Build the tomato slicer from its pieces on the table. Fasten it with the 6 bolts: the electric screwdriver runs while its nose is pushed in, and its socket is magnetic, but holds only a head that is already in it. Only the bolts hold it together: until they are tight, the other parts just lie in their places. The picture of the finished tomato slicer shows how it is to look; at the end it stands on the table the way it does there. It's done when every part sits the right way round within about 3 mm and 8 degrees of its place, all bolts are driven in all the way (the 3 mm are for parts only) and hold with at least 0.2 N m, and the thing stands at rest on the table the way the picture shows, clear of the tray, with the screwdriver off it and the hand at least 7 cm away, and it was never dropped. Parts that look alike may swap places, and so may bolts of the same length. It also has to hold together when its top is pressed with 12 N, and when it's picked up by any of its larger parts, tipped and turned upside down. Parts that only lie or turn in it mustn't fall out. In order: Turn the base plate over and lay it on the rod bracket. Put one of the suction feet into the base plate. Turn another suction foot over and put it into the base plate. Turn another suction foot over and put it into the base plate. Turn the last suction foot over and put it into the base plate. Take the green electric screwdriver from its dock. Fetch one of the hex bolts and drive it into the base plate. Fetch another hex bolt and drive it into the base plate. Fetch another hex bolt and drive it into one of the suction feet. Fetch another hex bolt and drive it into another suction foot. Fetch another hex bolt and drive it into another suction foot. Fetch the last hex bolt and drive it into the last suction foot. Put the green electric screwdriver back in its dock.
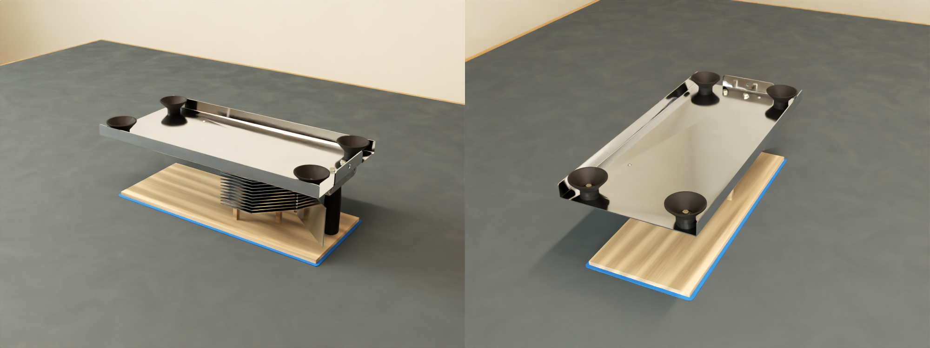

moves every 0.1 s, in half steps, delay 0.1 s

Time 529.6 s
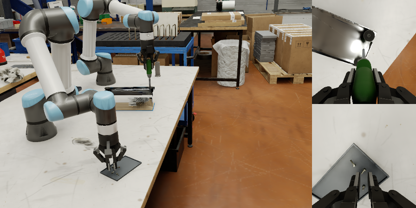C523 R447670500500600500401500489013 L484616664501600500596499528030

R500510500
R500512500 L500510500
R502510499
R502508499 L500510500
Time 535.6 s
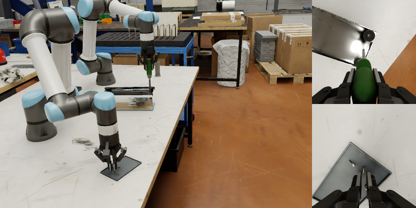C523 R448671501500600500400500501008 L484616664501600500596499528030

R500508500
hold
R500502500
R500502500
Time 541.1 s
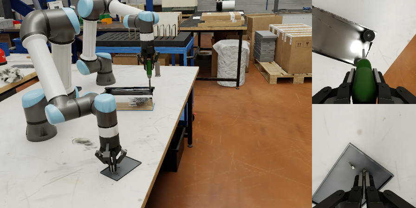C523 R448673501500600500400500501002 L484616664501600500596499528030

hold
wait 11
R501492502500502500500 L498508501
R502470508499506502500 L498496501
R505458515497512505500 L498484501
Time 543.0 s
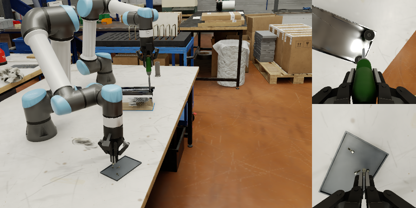C523 R450666509490599497403491523002 L483610664501600499596499528030

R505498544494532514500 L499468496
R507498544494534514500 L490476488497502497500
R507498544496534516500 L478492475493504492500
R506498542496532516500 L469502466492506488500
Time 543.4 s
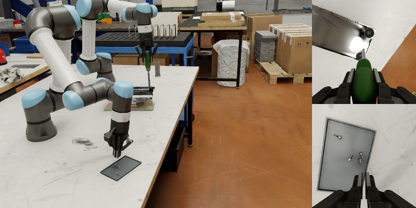C523 R451665519479598496414483547004 L481605661505600497597496526030

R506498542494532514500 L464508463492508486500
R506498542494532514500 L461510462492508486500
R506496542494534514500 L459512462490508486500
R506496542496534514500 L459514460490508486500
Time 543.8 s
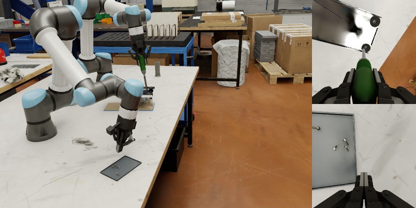C523 R452665528468595498430478568000 L473608653515598490597488521030

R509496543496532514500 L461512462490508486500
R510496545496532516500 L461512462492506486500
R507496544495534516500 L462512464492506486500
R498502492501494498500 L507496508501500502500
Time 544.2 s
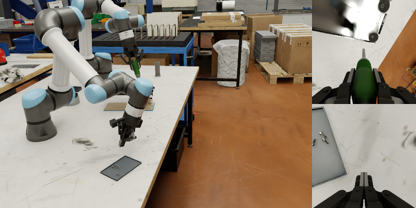C523 R454664537458591504452474584000 L464611645524596483596479517030

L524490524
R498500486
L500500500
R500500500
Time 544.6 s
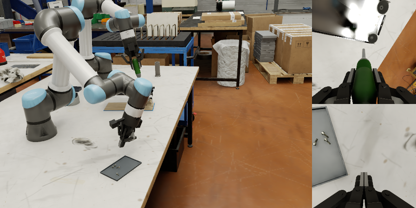C523 R454664534461592502444475579000 L467610648521597485597482518030

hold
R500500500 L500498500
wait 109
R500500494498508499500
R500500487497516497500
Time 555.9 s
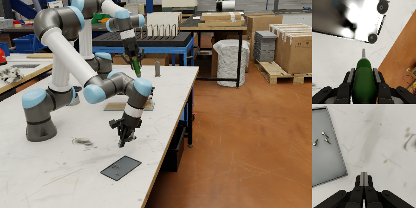C523 R454664534461592502444475579000 L468610648521597485597482517030

R500500479494524495500
R500500473494530494514
R501500468494534494506
R501500468492534494500
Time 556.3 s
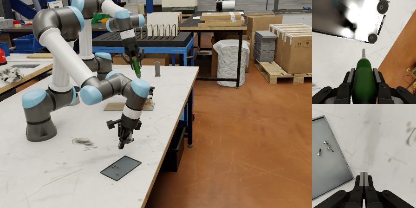C523 R454664530465594504457480588009 L468610648521597485597482518030

R499500469491534492500
R499500471493534492505
R499498469493534492500
R500498471492536494500
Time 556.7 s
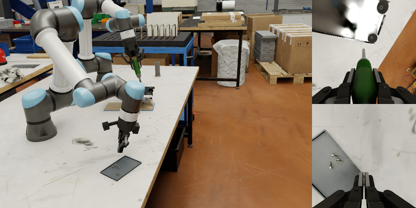C523 R454664522472596508484487598005 L468610648521597485597482518030

R499500471492536494500
R499502469491534492500
R499502469493534492500
R501500468494534494504
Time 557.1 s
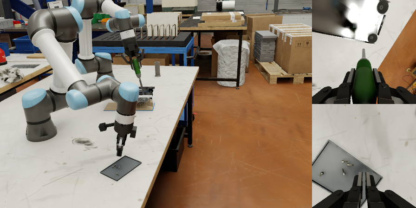C523 R453664516480598508510493599005 L468610648521597485597482518030

R500500466492536494500
R498500467491534492500
R498500467491534492500
R499500469492534494500
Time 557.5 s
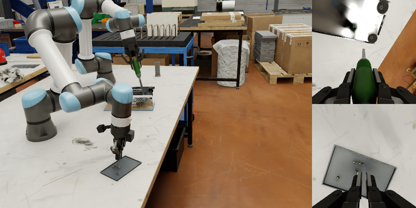C523 R453665508487599508535497594007 L468610648521597485597482518030

R501498468492534494500
R501498468493534492506
R501500468491536492500
R499502469491536492496
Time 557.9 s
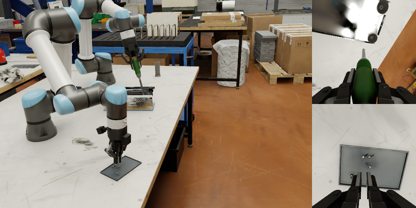C523 R453664501494600505559500581013 L468610648521597485597482518030

R500502471494532494500
R498504473494528494500
R499516482494520495500
R499530490498512499500
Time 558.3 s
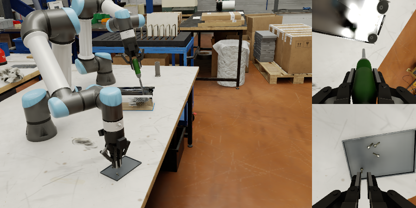C523 R453665495499600500576500565011 L468610648521597485597482518030

R499526496
R499510498
R500500500498500499500
hold
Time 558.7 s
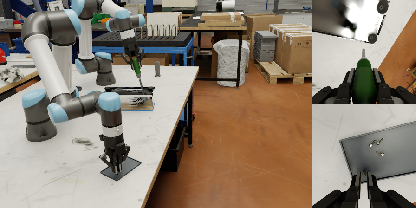C523 R453669494499600500578501563011 L468610648521597485597482518030

hold
hold
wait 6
R502504499500492500500
R502510501500482500500
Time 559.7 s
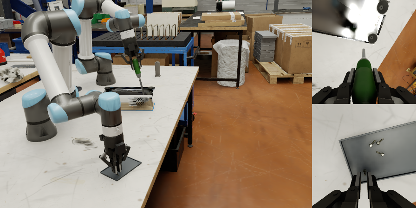C523 R453669495500600499578501563011 L468610648521597485597482518030

R502514501500484500500
R500512500
R500510500
R500506500
